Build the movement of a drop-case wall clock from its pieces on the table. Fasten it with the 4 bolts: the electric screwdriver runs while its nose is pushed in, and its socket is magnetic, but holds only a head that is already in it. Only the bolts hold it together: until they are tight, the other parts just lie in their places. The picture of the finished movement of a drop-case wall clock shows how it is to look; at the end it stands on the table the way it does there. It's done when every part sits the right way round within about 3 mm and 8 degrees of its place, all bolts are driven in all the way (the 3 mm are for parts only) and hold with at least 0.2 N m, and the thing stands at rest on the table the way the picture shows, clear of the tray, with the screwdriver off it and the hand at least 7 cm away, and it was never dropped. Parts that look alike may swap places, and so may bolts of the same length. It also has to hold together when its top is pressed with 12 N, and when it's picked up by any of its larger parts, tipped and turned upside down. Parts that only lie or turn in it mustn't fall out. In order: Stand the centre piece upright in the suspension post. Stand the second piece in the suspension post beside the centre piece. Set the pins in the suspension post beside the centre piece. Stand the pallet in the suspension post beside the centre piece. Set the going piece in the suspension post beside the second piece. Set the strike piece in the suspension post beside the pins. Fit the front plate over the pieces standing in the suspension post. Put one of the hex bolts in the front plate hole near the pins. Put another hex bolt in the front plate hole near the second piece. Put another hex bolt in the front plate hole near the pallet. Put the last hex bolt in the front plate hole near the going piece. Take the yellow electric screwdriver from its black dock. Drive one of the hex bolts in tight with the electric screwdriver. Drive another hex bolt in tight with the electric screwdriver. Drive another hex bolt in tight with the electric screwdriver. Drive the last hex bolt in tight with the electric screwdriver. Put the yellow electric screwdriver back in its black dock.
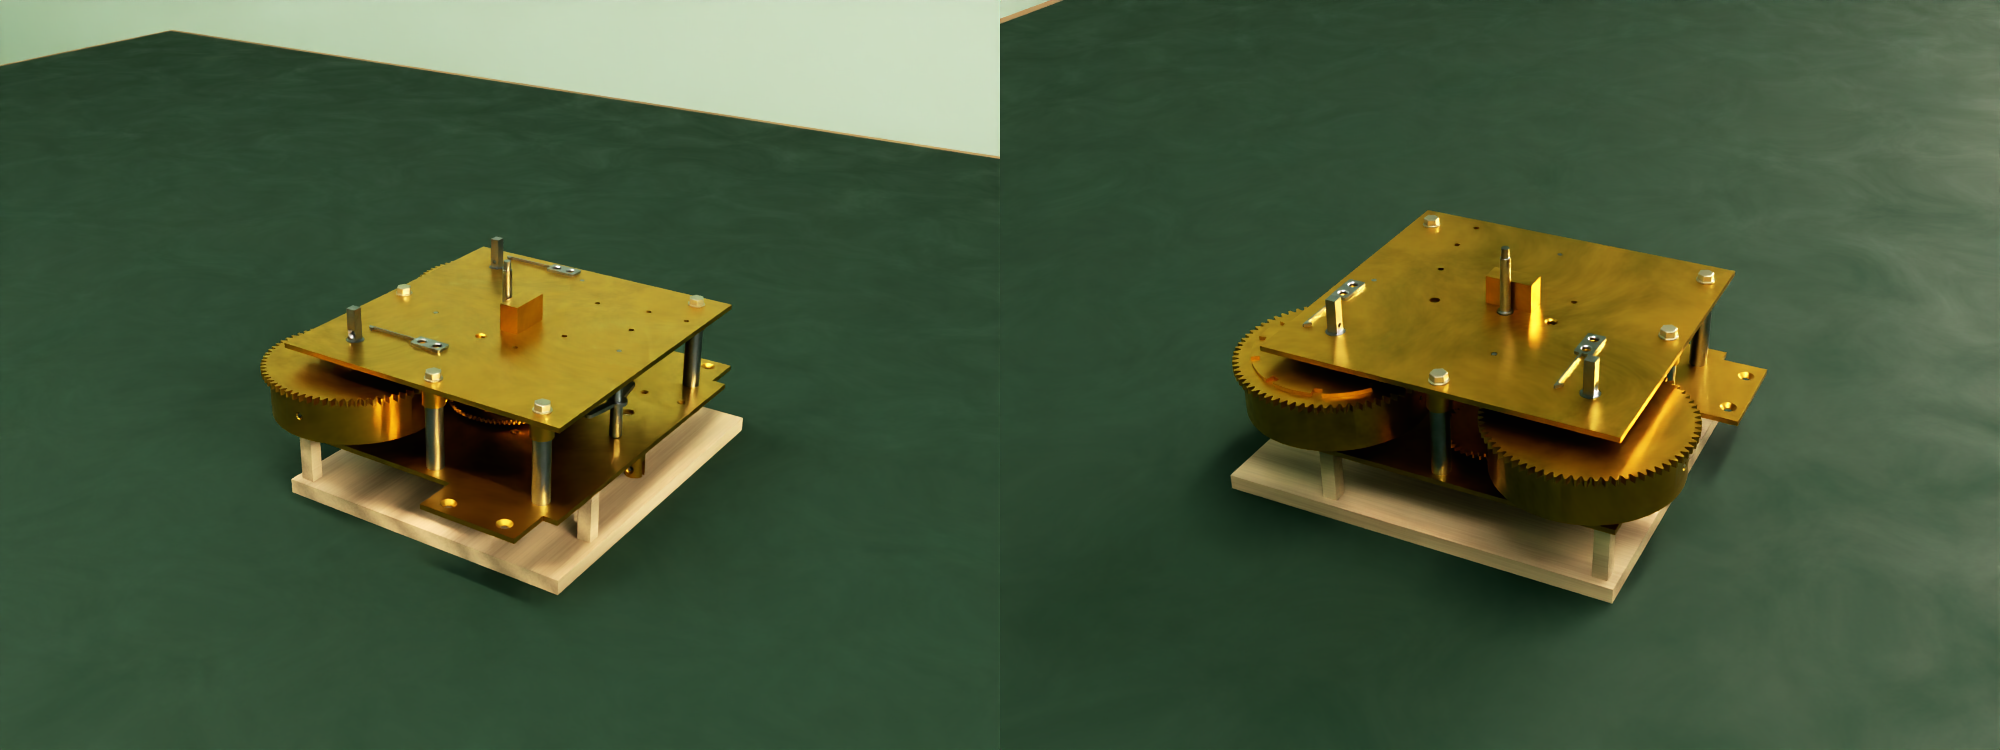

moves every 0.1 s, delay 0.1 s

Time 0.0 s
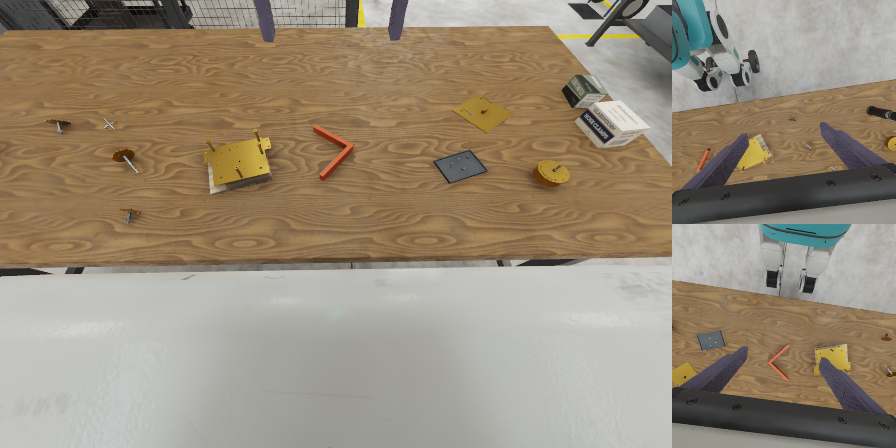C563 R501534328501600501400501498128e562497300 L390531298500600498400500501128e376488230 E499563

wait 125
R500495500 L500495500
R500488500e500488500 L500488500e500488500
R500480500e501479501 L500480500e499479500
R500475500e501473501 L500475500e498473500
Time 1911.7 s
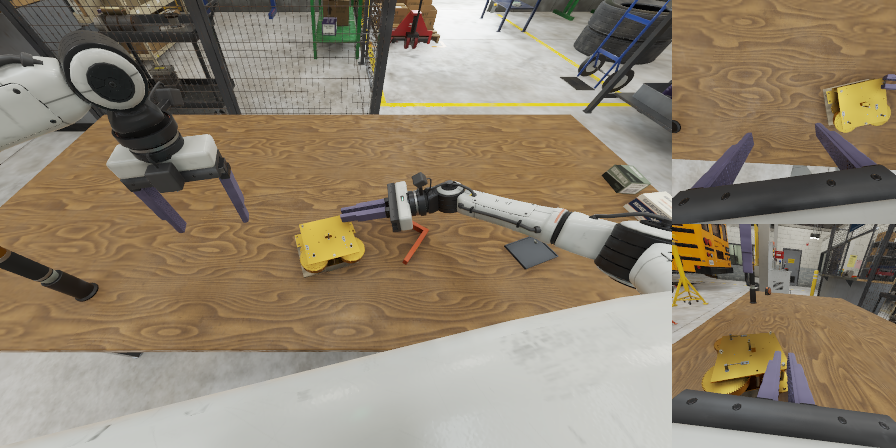C554 R504624344406533505507505600012e608571288 L439593321500600503598500517110e384533267 E488554

hold
hold
hold
hold
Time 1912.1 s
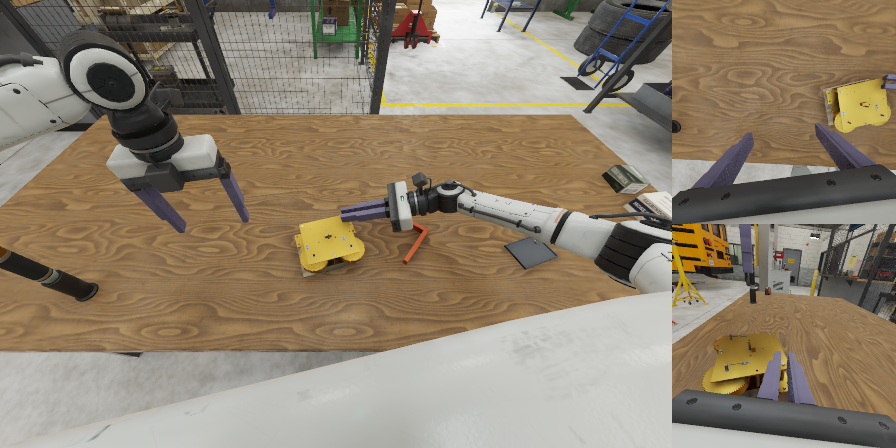C554 R504624344406533505507505600012e608571288 L439593321500600503598500517110e384533267 E488554

hold
hold
hold
hold
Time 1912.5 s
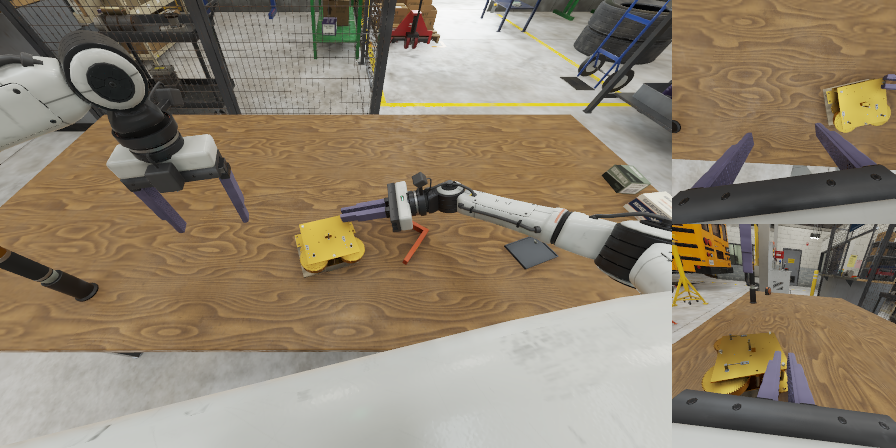C554 R504624344406533505507505600012e608571288 L439593321500600503598500517110e384533267 E488554

hold
hold
hold
hold
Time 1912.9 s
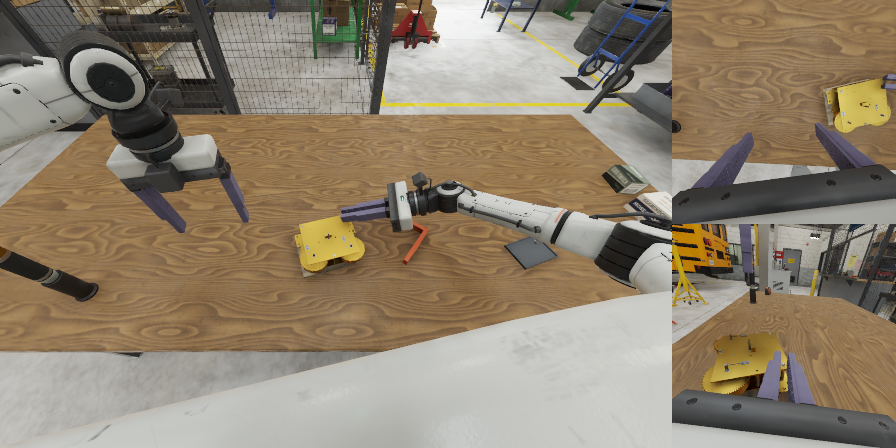C554 R504624344406533505507505600012e608571288 L439593321500600503598500517110e384533267 E488554

hold
hold
hold
hold
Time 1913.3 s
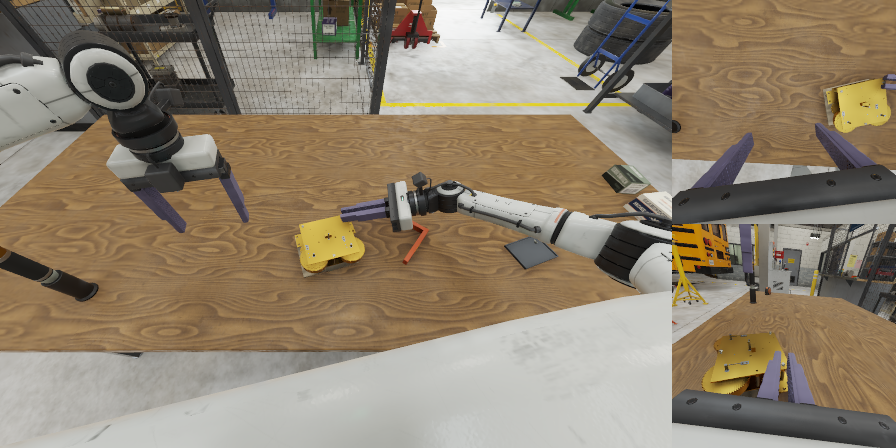C554 R504624344406533505507505600012e608571288 L439593321500600503598500517110e384533267 E488554

hold
hold
hold
hold
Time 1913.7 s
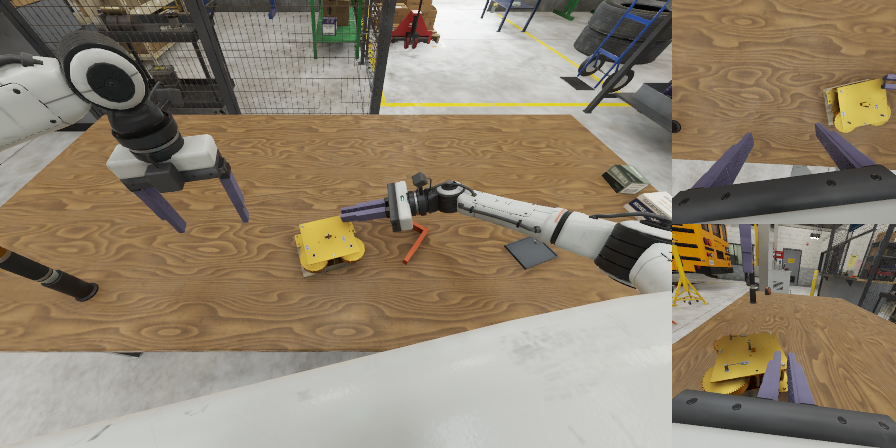C554 R504624344406533505507505600012e608571288 L439593321500600503598500517110e384533267 E488554

hold
hold
hold
hold
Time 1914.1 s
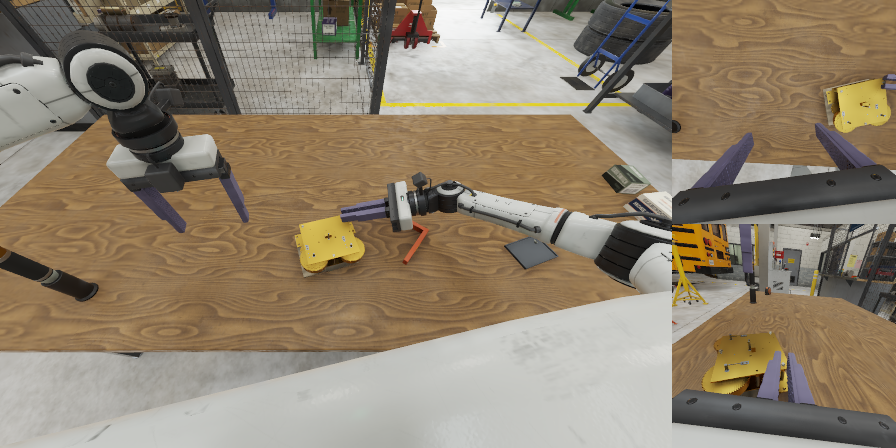C554 R504624344406533505507505600012e608571288 L439593321500600503598500517110e384533267 E488554

hold
hold
hold
hold
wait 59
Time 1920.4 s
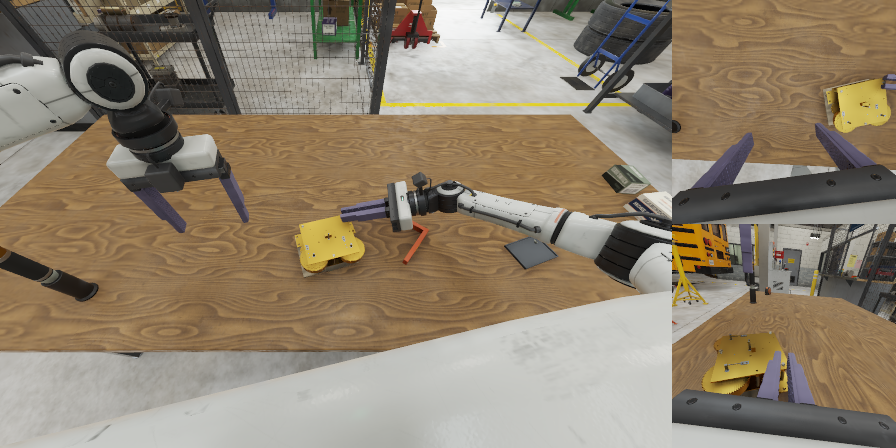C554 R504624344406533505507505600012e608571288 L439593321500600503598500517110e384533267 E488554

hold
hold
hold
hold
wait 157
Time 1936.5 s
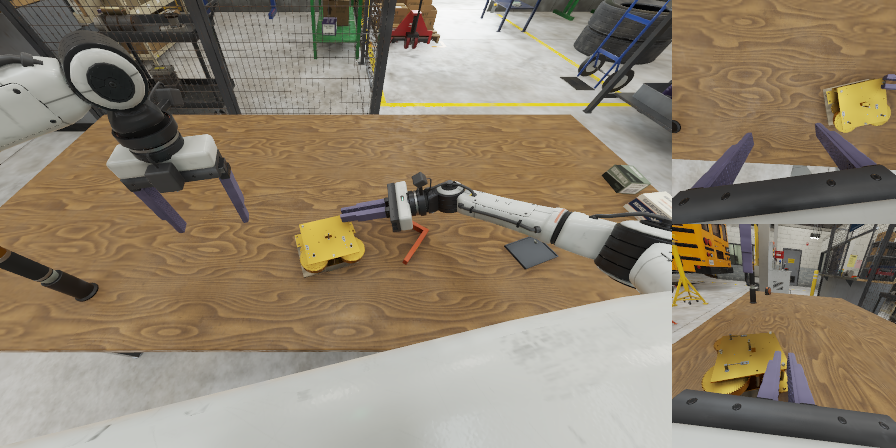C554 R504624344406533505507505600012e608571288 L439593321500600503598500517110e384533267 E488554

hold
hold
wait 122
R502499500
R505497499
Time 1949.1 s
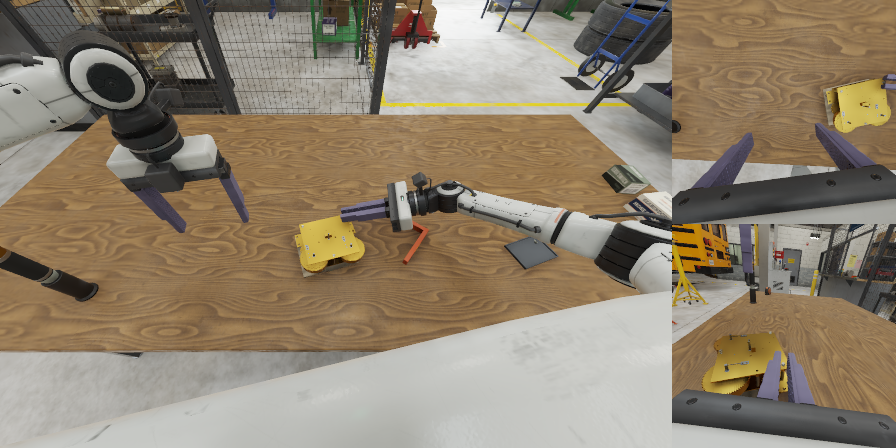C554 R504624344406533505507505600012e608571288 L439593321500600503598500517110e384533267 E488554

R511496499502499498500
R519497499504498496512
R529498499506496493500
R538500497508495490500
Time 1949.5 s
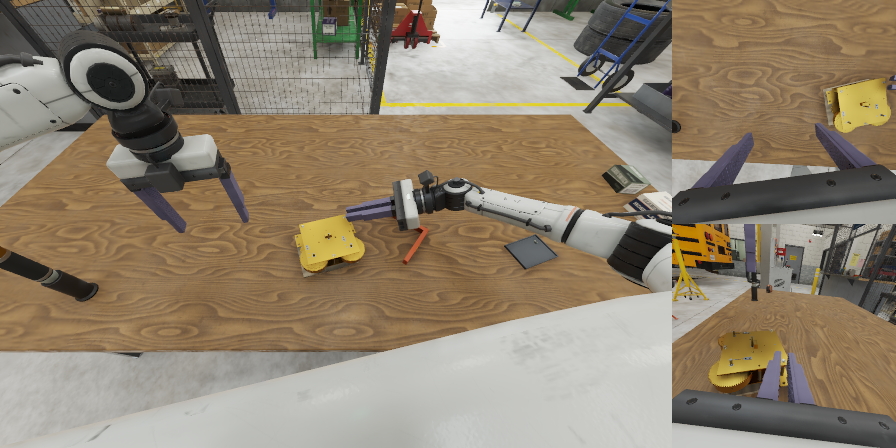C554 R511623344407537505505500600012e613567286 L439593321500600503598500517110e384533267 E488554

R545501496510494488500
R550502496511493487500
R553504496511492485500
R555506494511490485500
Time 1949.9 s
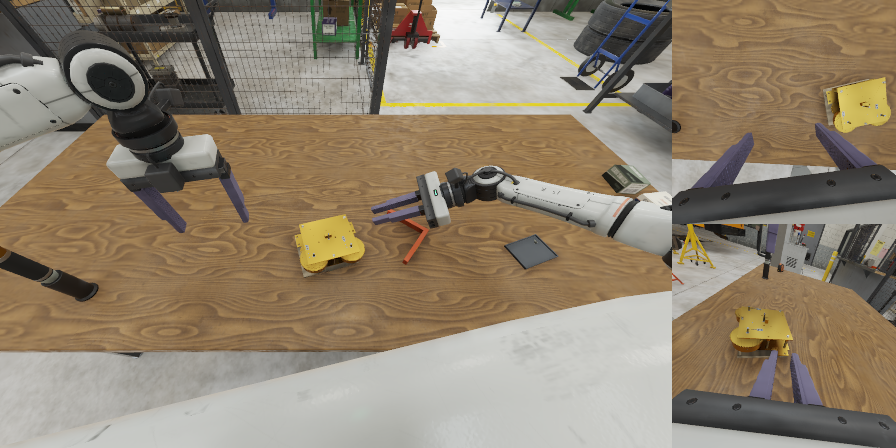C554 R532624343416554504495485599024e622557281 L439593321500600503598500517110e384533267 E488554

R555504493511490485500
R554503494510490485500
R553503494509489485500
R554505493509488485500
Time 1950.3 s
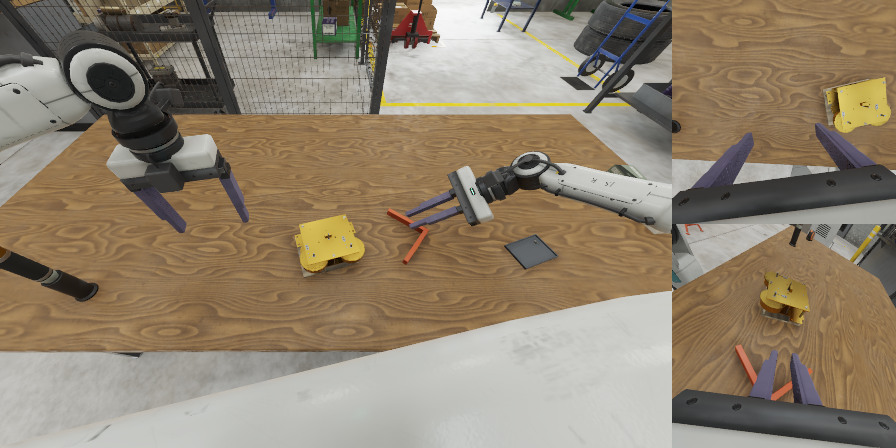C554 R556626340430571502475472593024e627549274 L439593321500600503598500517110e384533267 E488554

R555507494508488485500
R556509495508487486500
R556508494507487486500
R556507492506487485500
